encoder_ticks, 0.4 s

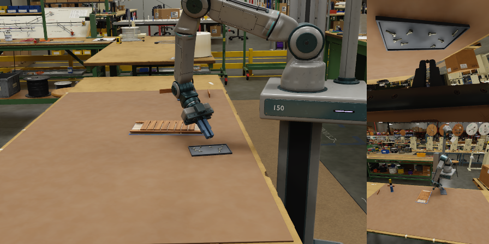R joints 84 64 -18 108 44 67 0, 104 -316 63, 50 59 -64, -71 70 9, 6. Torso joints 610. Base. Camera 1535 27 547, -92 -28 -28, -29 96 -2
2998,2779,1847,3275,2544,2816,2047,6,610,0,0,2048

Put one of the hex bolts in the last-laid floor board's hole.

2880,2752,1690,3275,2453,2662,2168,0,610,0,0,2048
